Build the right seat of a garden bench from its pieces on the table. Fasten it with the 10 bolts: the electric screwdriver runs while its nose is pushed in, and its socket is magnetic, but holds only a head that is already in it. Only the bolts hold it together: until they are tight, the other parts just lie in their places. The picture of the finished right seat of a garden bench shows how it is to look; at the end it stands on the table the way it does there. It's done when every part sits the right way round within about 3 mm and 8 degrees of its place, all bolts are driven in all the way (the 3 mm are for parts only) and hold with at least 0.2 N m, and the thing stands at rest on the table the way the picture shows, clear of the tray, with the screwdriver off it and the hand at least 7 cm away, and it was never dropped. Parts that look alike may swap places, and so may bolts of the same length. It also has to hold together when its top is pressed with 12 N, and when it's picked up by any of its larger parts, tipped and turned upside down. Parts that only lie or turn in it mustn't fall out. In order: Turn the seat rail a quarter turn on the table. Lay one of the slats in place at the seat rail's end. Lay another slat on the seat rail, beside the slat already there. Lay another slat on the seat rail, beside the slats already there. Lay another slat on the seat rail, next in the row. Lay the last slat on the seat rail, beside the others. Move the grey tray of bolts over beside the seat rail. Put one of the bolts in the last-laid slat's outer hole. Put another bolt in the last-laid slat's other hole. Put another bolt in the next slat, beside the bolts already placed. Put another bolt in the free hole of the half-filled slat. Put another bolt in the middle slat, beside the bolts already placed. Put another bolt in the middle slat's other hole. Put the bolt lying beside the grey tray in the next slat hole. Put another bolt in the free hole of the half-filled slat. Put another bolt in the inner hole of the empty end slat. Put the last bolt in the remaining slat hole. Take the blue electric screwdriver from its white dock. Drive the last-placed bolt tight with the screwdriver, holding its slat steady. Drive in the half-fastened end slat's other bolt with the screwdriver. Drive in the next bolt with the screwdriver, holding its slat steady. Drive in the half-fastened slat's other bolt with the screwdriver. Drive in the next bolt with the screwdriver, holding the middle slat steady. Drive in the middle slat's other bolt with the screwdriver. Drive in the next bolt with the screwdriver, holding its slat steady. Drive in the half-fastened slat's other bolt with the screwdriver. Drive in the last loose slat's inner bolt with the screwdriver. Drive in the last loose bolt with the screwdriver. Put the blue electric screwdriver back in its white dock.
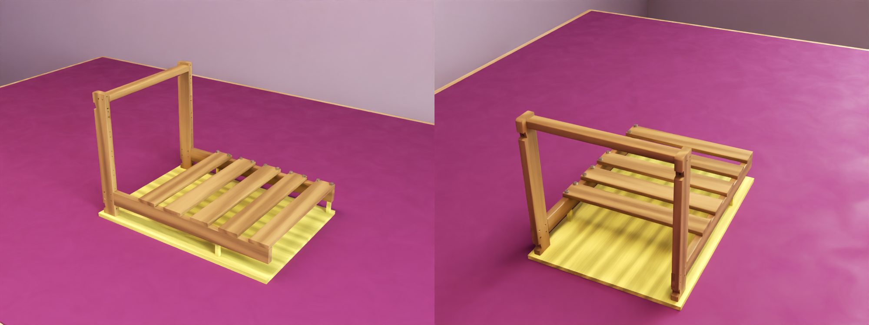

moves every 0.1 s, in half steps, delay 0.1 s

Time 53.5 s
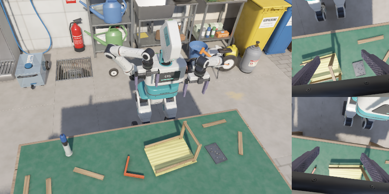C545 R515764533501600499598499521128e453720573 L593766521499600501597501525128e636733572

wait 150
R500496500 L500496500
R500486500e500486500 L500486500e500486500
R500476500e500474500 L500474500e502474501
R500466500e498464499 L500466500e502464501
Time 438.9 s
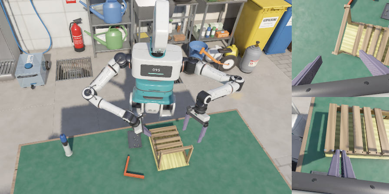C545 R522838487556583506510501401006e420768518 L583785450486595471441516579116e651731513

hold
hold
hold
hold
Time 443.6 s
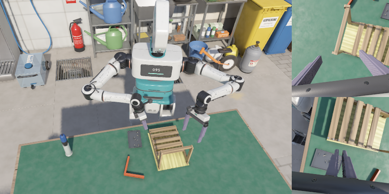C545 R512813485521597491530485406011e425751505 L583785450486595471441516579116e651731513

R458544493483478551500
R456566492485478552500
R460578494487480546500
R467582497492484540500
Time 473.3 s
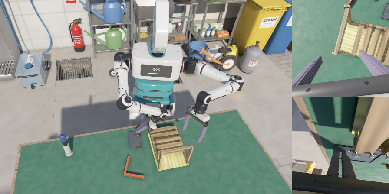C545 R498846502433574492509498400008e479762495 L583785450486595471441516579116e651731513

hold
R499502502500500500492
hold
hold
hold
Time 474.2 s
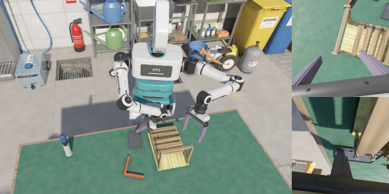C545 R498847502433573492509498400000e480762495 L583785450486595471441516579116e651731513

R499490497
R501480498
R503472497501500498500
R507468492500500489500e488460485
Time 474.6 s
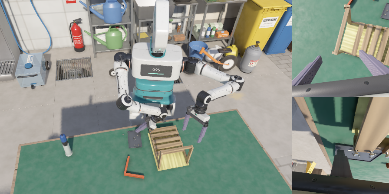C545 R498845502433574492509498400000e479761494 L583785450486595471441516579116e651731513

R511468487500500483500e480444480
R519474482501502473500
R527482478501502462500
R529484472499502455500
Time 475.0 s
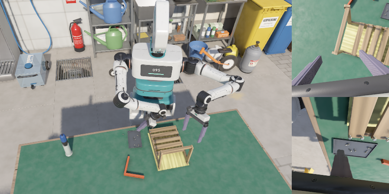C545 R501838499443582493508497400000e473751491 L583785450486595471441516579116e651732513

R534486472501504451500e404484506
R538486471501504449500
R539486469501502449500
R538484467501502449500
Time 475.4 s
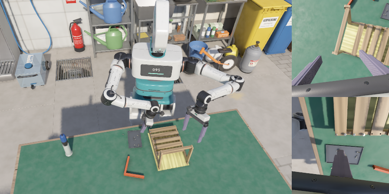C545 R508835493477597494504495400000e453747492 L583785450486595471441516579116e651731513

R538482467502504448500
R538482467504502448500
R537480469503502450500
R534478470503504450500
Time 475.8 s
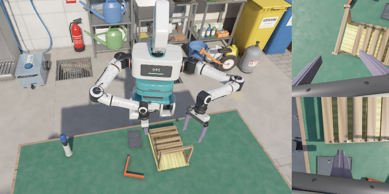C545 R516832485516599496501496400000e434748499 L583785450486595471441516579116e651731513

R532478469503502450500
R527484472504502455500
R523492477503502463500
R518506485503502475500
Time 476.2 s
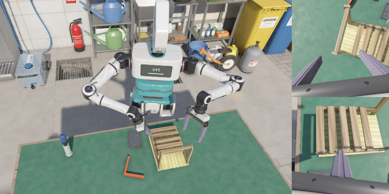C545 R523828479550586498498499400000e423753508 L583785450486595471441516579116e651731513

R510518491501502485500
R504524495501500492500
R500526500
R499520502
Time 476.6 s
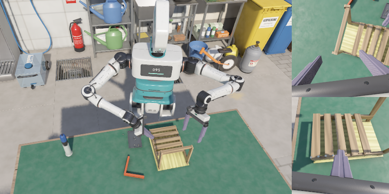C545 R526831476561579499497501400000e421759511 L583785450486595471441516579116e651731513

R500512500
R501506498
hold
hold
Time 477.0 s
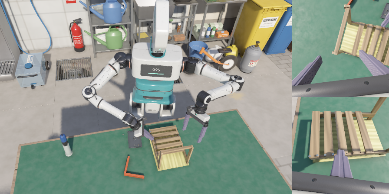C545 R526834476562579499497501400000e422760511 L583785450486595471441516579116e651731513

hold
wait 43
R502496501
R501490503
R496482505499500504500
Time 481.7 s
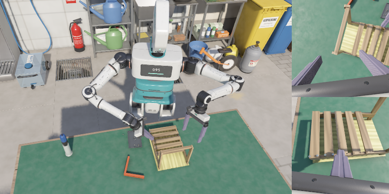C545 R526834476562579499497501400000e422760511 L583785450486595471441516579116e651731513

R491478507498500510514
R483478517498498523509
R475482527497496533500
R464488534498496542500
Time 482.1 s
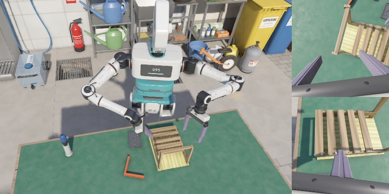C545 R523829479551586498498499400000e421756509 L583785450486595471441516579116e651731513

R456494539497498548500e535454462
R453502542498496552500
R453508542497496554500
R453516540497496554500
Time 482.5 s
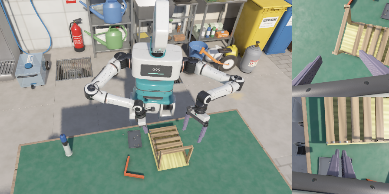C545 R514828488517598496501496400008e428746502 L583785450486595471441516579116e651731513

R453520540500496553500
R452524538500496553500
R454528534501496551500
R462532529501496545500
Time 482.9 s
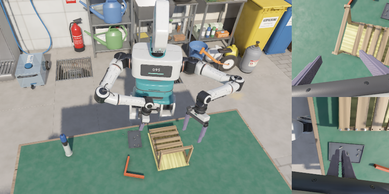C545 R503832496477597495506496400008e446745493 L583785450486595471441516579116e651731513

R470534523500496534500
R481534518500498523500
R490532511502500513500
R498524506
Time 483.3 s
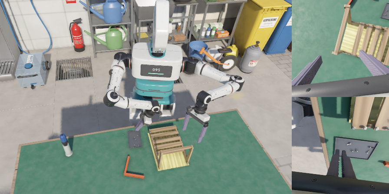C545 R498839501455589495508498400008e460750491 L583785450486595471441516579116e651731513

R499516502
R499508502
hold
hold
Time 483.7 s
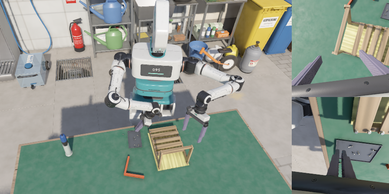C545 R498842502454589495508499400008e462752492 L583785450486595471441516579116e651731513

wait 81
R501496498500504500500
R500490494498512499500
R502482490499524497500
R503474491499536496500
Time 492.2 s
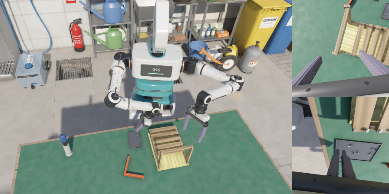C545 R498841501454589496504498400008e461752491 L583785450486595471441516579116e651731513

R503472486501548498500
R502476484501558498500
R504486482500560500500
R504498482501556503500
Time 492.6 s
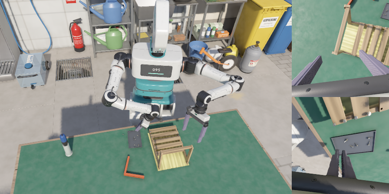C545 R498835499458590513468499405008e456751492 L583785450486595471441516579116e651731513

R505512485501546503500
R506524489501536503500
R505528493501522503500
R503528497500510500500
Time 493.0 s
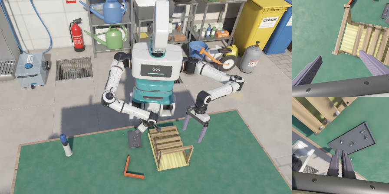C545 R499837496464589528436499423008e455754493 L583785450486595471441516579116e651731513

R502520501500504500500
R500512500
R500506500
hold
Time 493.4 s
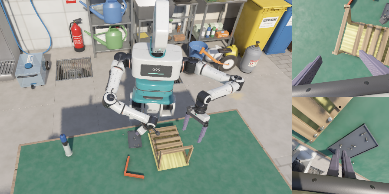C545 R500842495465589531432499427008e456756493 L583785450486595471441516579116e651731513

hold
hold
hold
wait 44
R500504500503500503500
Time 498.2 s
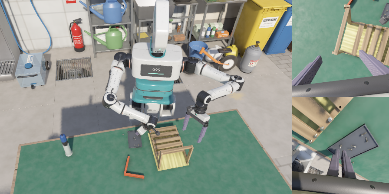C545 R500842495465589530432499426008e456756493 L583785450486595471441516579116e651731513

R500506500507500509500
R501510498513500516500
R503514499518500521500
R504514501518500521500
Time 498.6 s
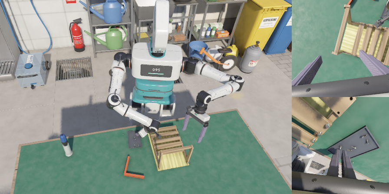C545 R500844495457583537432498426008e462758493 L583785450486595471441516579116e651731513

R502514501513500516500
R500512500507500509500
R500510500
R499508502
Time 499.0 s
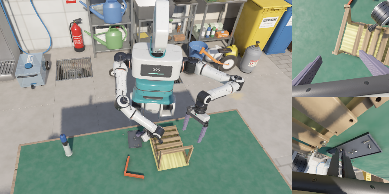C545 R501846495449574545432498426008e475763495 L583785450486595471441516579116e651731513

R498504499500500500500
R498502499
R500502500500500500492
hold
